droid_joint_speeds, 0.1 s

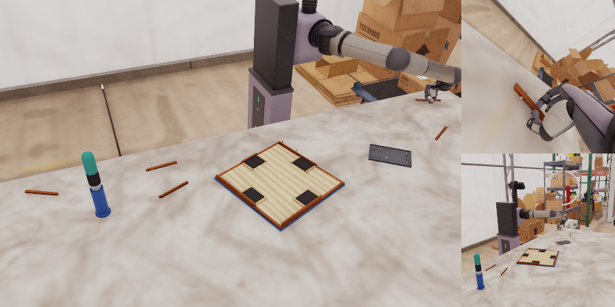R joints 100 69 57 71 -38 -61 -87, 493 -351 8, 0 1 -100, 37 93 1, 0, tips 15 31 90, 15 48 91, 6 38 53, -8 36 47. Torso joints 666. Base. Camera -861 -1488 914, 28 74 -61, 94 -35 0

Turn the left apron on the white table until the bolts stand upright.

[-0.12, -0.27, 0.04, -0.31, 0.10, -0.44, -0.58, 1.00, 0.000, 0.000, 0.000, 0.000, 0.000, 0.000, 0.000, 0.000, 0.000, 0.000, 0.000, 0.000, 0.000, 0.000, 0.000, 0.00]
